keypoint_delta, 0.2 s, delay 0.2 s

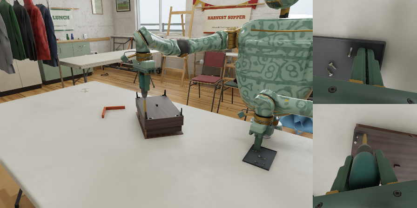R -56 268 895, 0 100 0, -59 0 81, 34. L 425 500 762, 0 100 0, 73 0 68, 2. Base. Camera 515, 0 36 93, 100 1 0

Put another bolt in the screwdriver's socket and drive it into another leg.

R499473500480499528520499473 L500500500496501497503501503 B500500500
